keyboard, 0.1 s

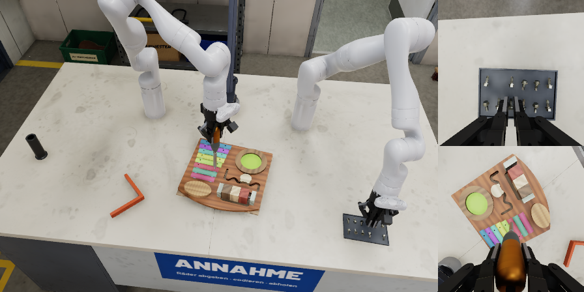R -13 884 824, 0 100 0, -73 0 -69, 34. L 521 1059 589, -3 98 -19, -99 0 16, 8. Camera 1103, 0 75 66, 100 0 0

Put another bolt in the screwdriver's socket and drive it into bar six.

R> f1 w1 x34 L> f3
